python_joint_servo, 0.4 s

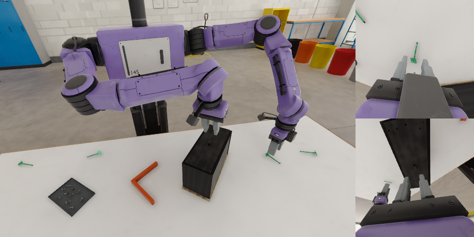R joints 78 -1 102 76 -59 -108 -22, 440 142 987, -17 22 -96, -75 -66 -2, 26. L joints 114 58 25 89 -57 -55 50, 481 441 818, 0 0 -100, 31 -95 0, 40. Torso joints 788. Base. Camera 824 -102 1334, -79 25 -56, 33 94 -4
right.servo_j([1.353, -0.010, 1.778, 1.322, -1.022, -1.880, -0.391])
right.gripper.move(0.026)
left.servo_j([1.995, 1.010, 0.431, 1.555, -0.998, -0.967, 0.868])
left.gripper.move(0.040)
torso.move(0.788)
base.move(0.000, 0.000, 0.000)

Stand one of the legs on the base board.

left.servo_j([1.986, 1.007, 0.431, 1.553, -1.005, -0.952, 0.866])
